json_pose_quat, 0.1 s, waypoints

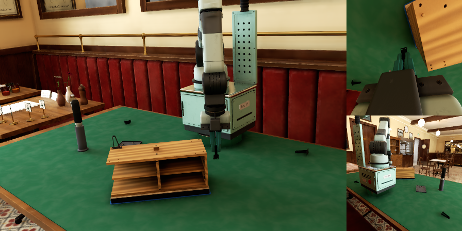R 302 202 114, -1 -3 -100, 58 -81 2, 8. Camera 1178 846 573, -69 -66 -30, -67 74 -8
{"arm": {"position": [0.302, 0.202, 0.114], "rotation": [0.011, 0.953, 0.304, -0.008], "gripper": 0.008}}

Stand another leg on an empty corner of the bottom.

{"arm": {"position": [0.315, 0.188, 0.167], "rotation": [0.017, 0.848, 0.529, -0.022], "gripper": 0.005}}
